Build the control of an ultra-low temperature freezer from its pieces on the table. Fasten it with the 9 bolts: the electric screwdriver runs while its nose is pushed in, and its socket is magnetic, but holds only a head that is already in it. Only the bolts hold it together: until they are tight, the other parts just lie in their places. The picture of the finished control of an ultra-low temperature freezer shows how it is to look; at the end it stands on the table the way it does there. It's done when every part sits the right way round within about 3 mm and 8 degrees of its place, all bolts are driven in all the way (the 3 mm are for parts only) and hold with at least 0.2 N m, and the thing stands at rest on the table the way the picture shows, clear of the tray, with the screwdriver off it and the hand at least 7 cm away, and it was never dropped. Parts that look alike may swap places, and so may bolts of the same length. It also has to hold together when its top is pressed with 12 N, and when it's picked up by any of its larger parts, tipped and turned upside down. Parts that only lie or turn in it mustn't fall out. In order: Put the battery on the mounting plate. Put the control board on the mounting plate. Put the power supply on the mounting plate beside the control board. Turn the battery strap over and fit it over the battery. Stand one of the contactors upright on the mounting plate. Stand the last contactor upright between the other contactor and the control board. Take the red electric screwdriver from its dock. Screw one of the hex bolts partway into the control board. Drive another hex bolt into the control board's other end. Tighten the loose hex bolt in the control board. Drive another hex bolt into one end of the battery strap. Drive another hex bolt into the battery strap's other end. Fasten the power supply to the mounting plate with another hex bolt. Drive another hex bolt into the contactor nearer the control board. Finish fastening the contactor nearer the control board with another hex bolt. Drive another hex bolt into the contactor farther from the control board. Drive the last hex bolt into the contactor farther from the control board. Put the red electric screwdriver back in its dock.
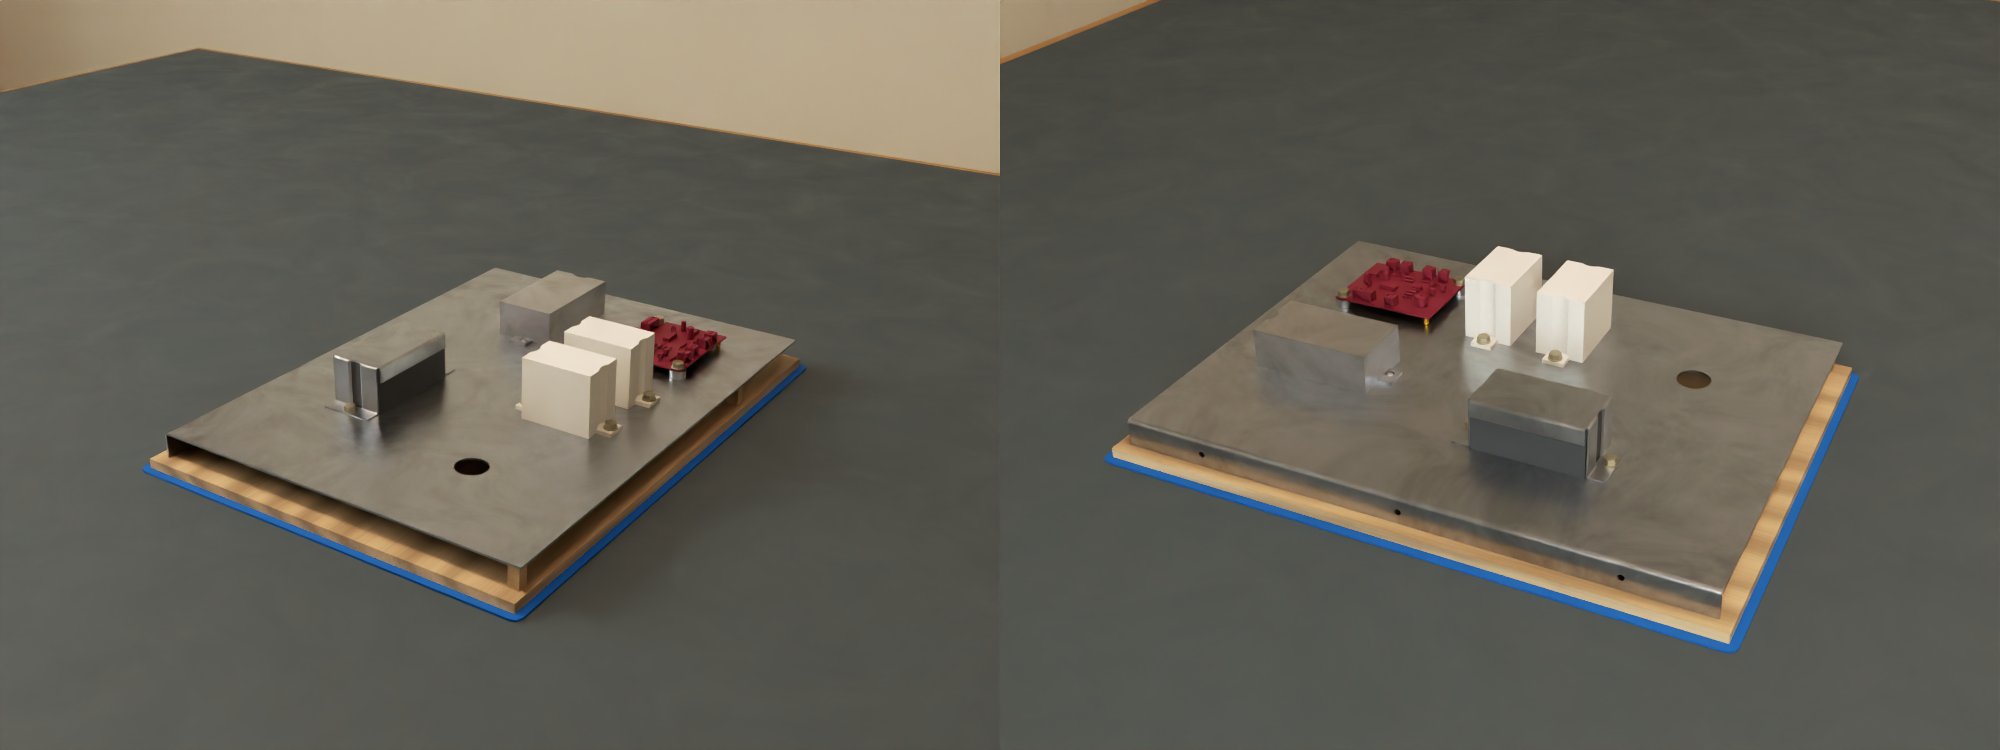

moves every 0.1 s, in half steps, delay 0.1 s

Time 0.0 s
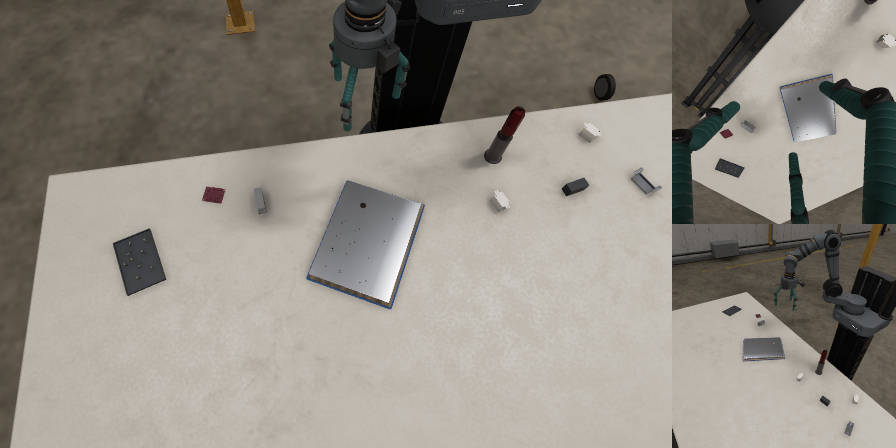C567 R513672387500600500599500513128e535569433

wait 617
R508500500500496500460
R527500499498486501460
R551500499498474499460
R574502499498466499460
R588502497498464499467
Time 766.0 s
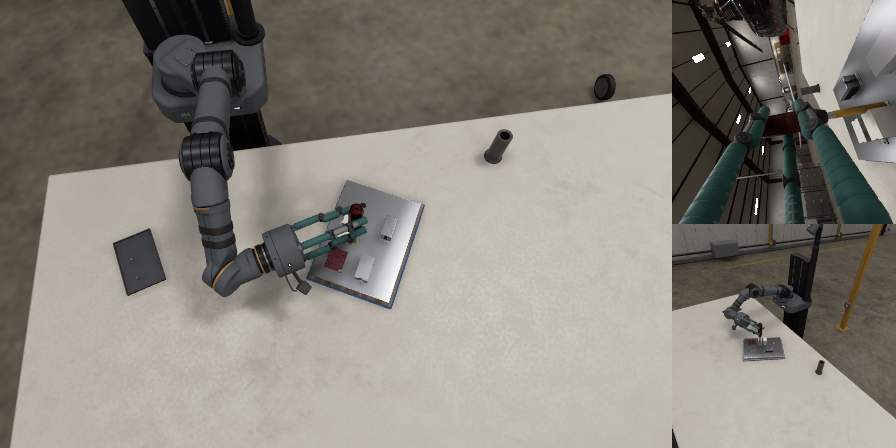C567 R511709338593498538520587454045e438676358

hold
hold
R502508501
hold
hold
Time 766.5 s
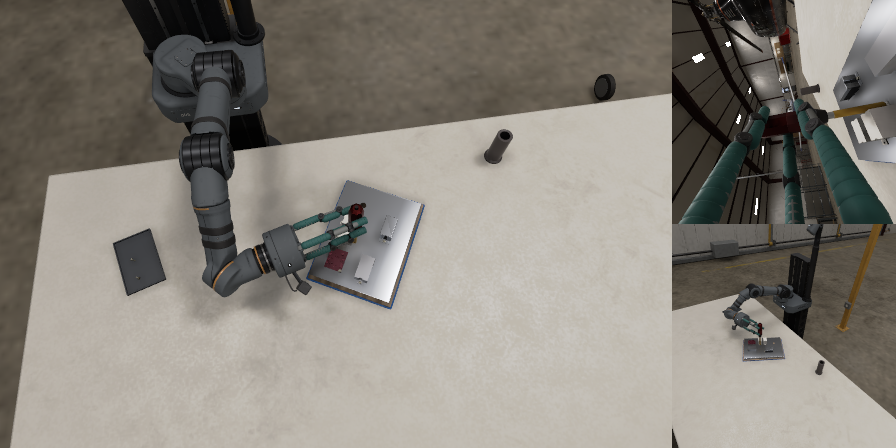C567 R511710338593498538520587454045e438676358

R502508501
hold
hold
R502508501
hold
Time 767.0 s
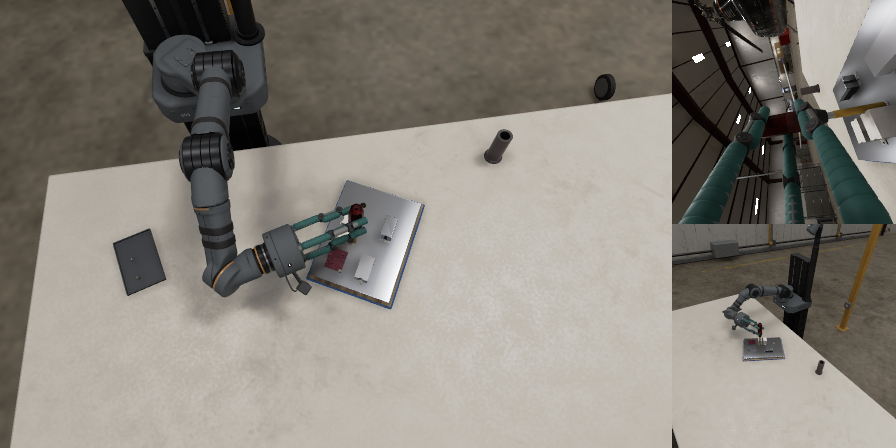C567 R511710338593498538520587454045e438676358

hold
hold
R502508501
hold
hold
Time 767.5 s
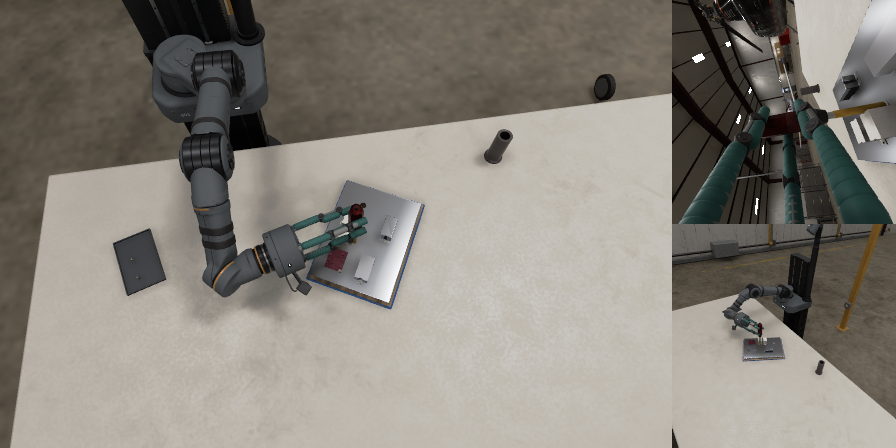C567 R511710338593498538520587454045e438677358

hold
R504508501
hold
hold
hold
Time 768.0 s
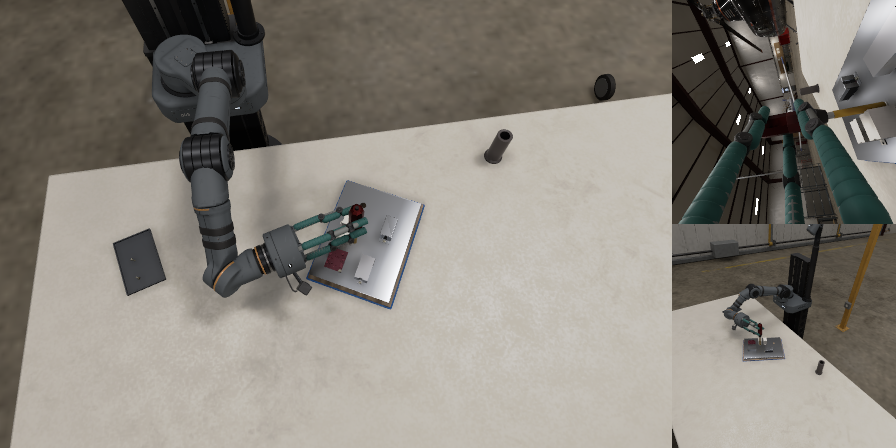C567 R511710338592499538520587454045e438677358

hold
hold
R502508501
hold
hold
hold
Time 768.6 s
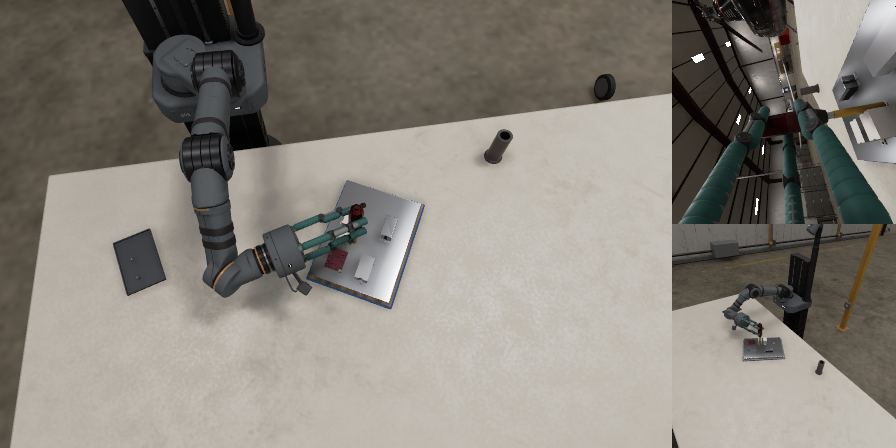C567 R511710338593498538520587455045e438677358

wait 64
R502504501
R502500501
R502498501
R502496501
R502492501
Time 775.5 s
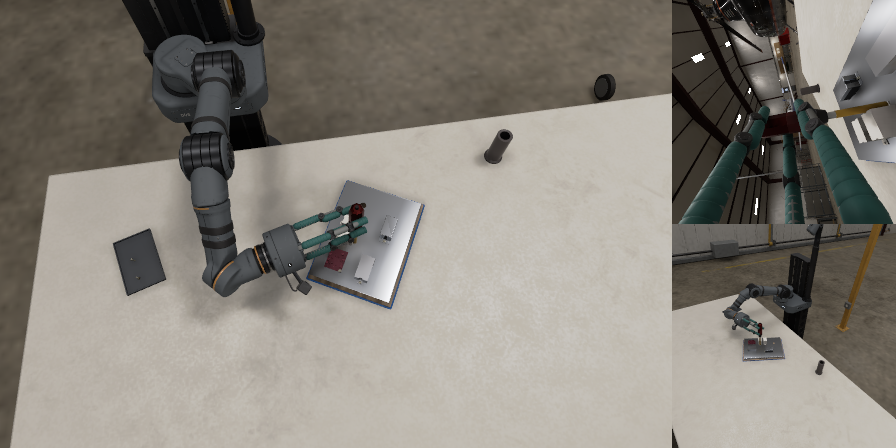C567 R511709338592499538520587454045e438676358

R502486501
R502478499501500498500
R502474499
R499468498
R495458497501502504500e498472517
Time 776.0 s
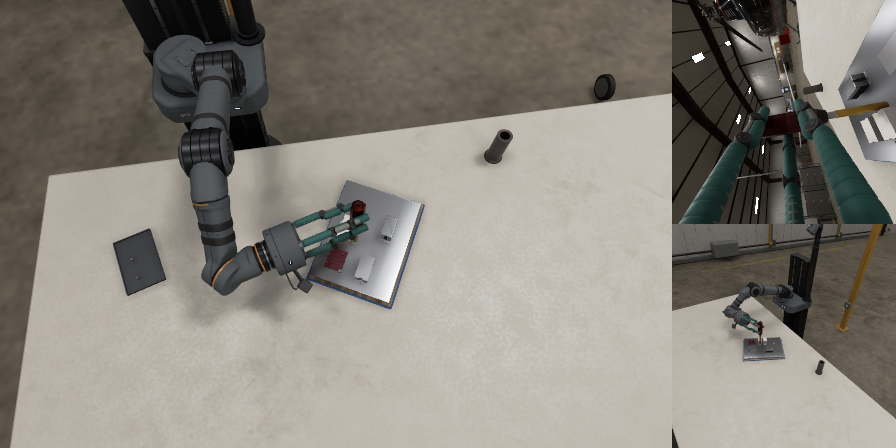C567 R511704338592498538520587455045e438673359

R475462492498506517500
R455474487497508528500
R428486478496514538500
R409494471495518545500
R399498469494520545500
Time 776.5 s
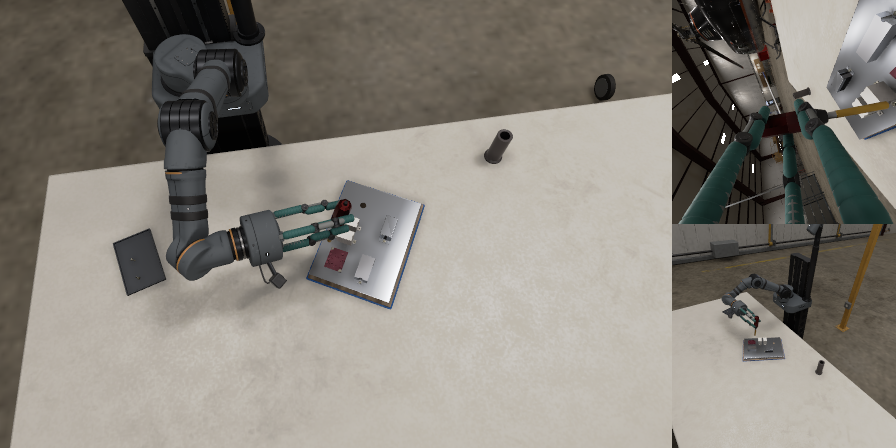C567 R497698334593526528490587452045e430656368

R396504468494522541500
R397508466494522539500
R397512466493524537500
R396514466493526535500e477472537
R396516468490528534500
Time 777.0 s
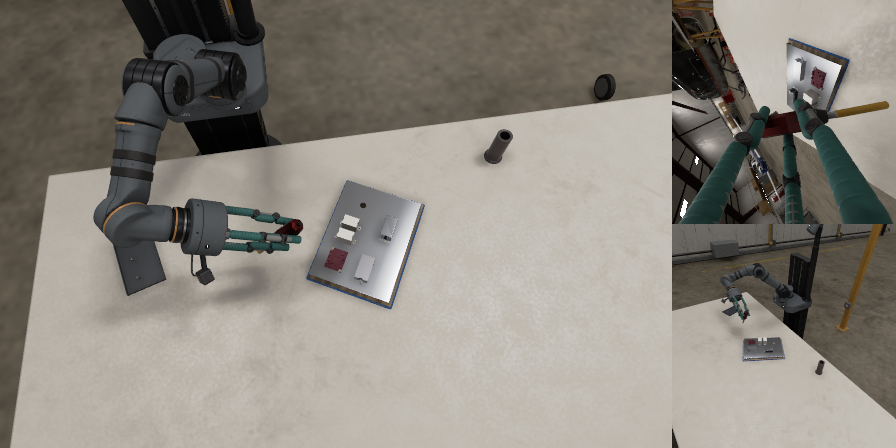C567 R472700326583556507454575453045e422646375

R398516467490528534500
R398518467490530532500
R398522467487532528500
R399524469484532527500
R399526469484532527500
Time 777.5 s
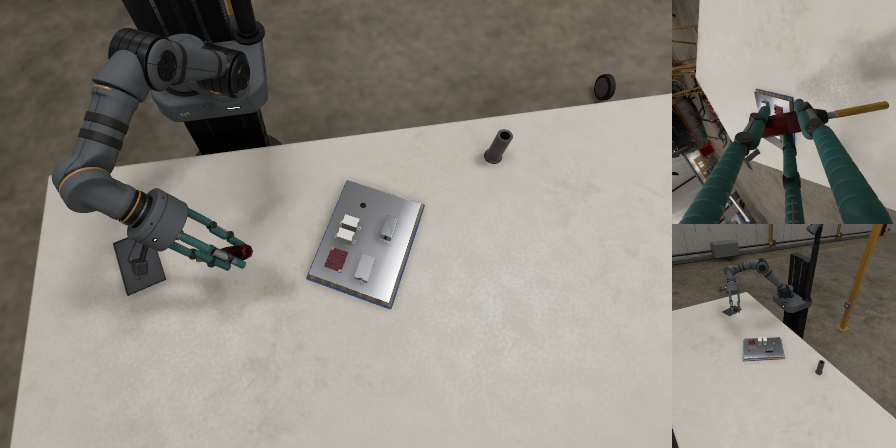C567 R444706317562576480423553464045e418640385

R396530468484534525500
R399536469482534524500e499502535
R403540470479534522500
R414546473478532518500
R427550476479530516500
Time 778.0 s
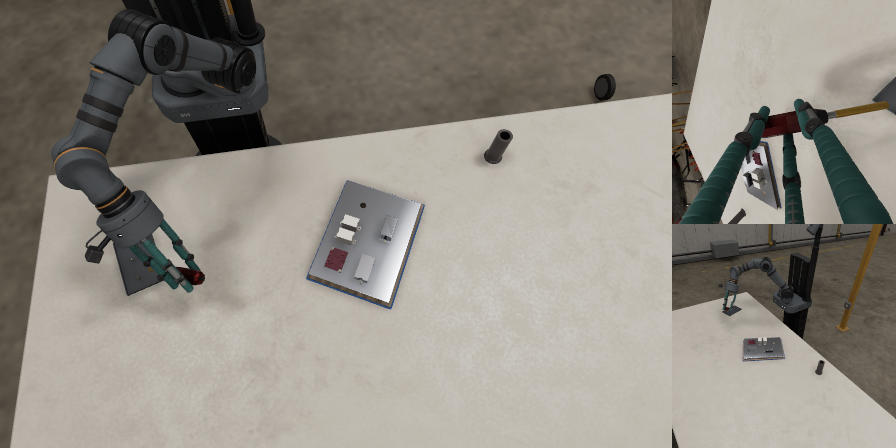C567 R415716308533579448406530486045e416639395

R448552483483524513500
R471552491488516509500
R487540497493508506500
R496528501
R501516502
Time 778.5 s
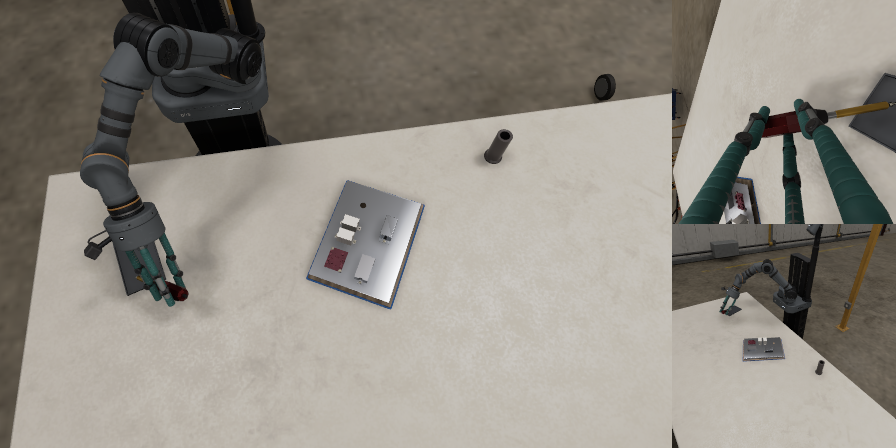C567 R407728305520575437403523496045e416644397

R502510501
R502506499
hold
hold
hold
hold
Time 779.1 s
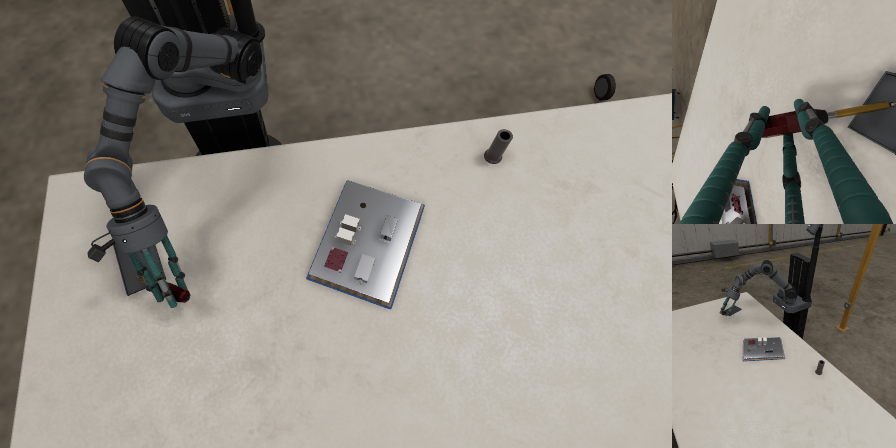C567 R407730305520575438403523496045e416644397

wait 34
R501500502
R499502502
R497502503
R497502503
R497500503
hold
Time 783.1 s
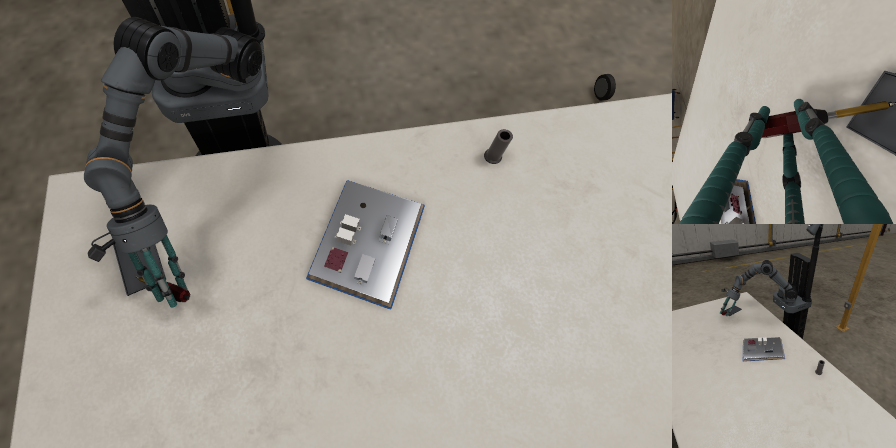C567 R407730305520575438403523495045e416645397

R496500501
R494500502
R493500504
R491500505
R487500506
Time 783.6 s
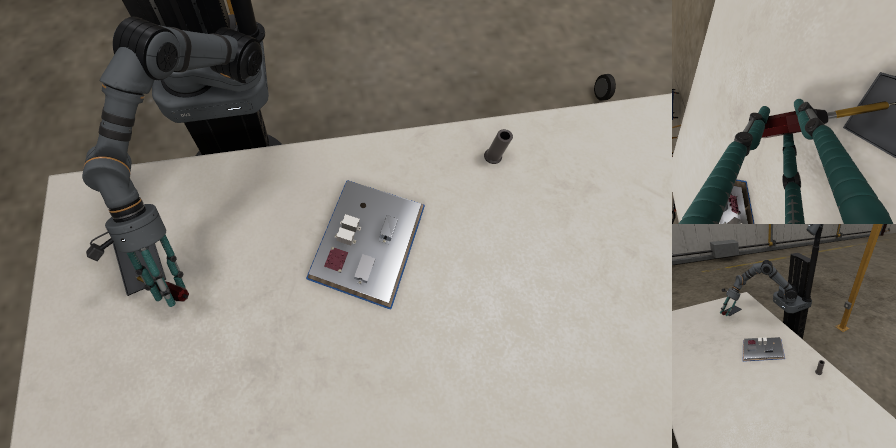C567 R406730306520576438403522496045e415645397

R484500509
R480500510
R478498510
R476500511
R478500510
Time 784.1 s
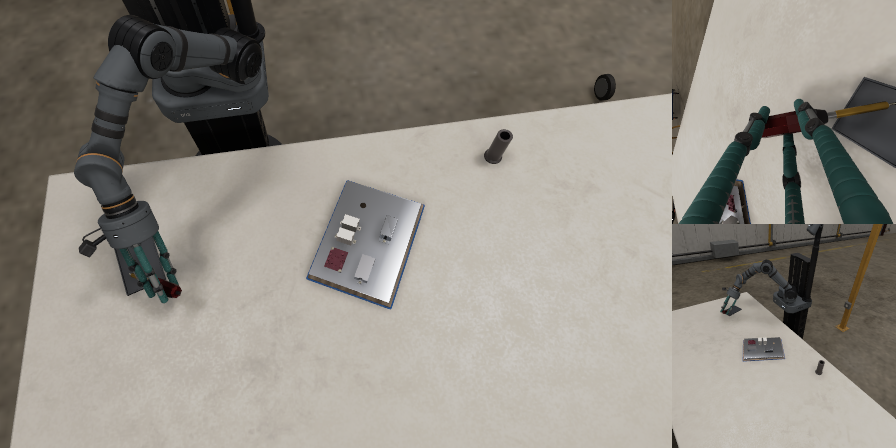C567 R401730308520575438403522495045e412645398

R478500504500506500500e493506506
R479500493500516500500
R482500488500522500500
R484500488500522500500
R485498492499518498500
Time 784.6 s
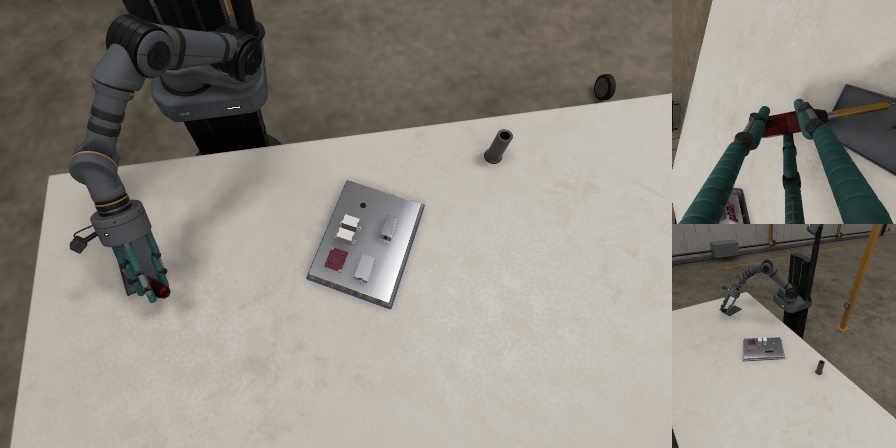C567 R395731308512576436403522507045e413645398

R489498497499514498500
R490498503
R494498508
R493498512
R492500517
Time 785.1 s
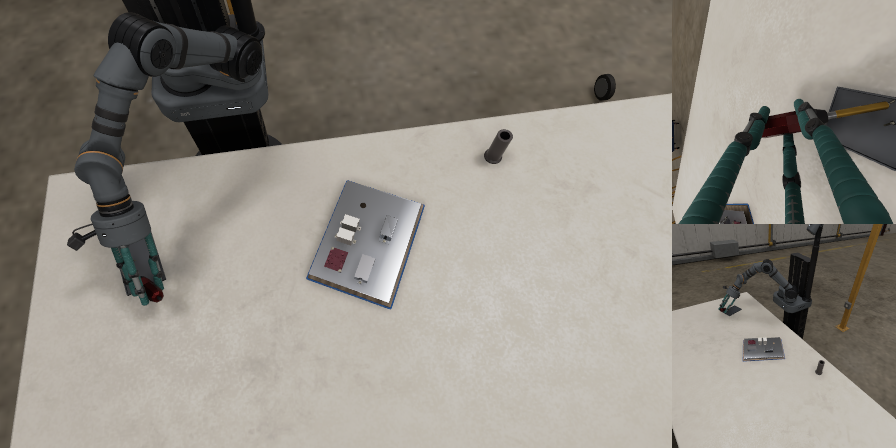C567 R392731308508576435404522515045e413644399

R491500521
R490500523500502500500
R490498523
R490498523
R490498523
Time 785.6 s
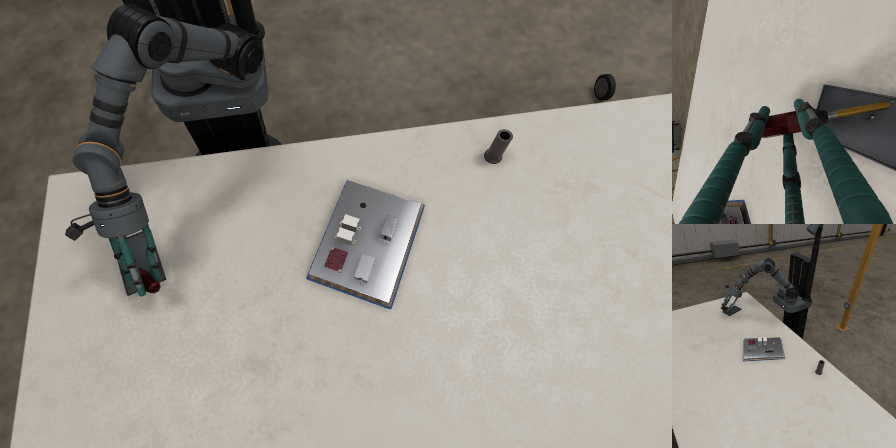C567 R390731314507576435404522516045e412643403

R490498525
R488500526
R488500526
R491500521
R492500517
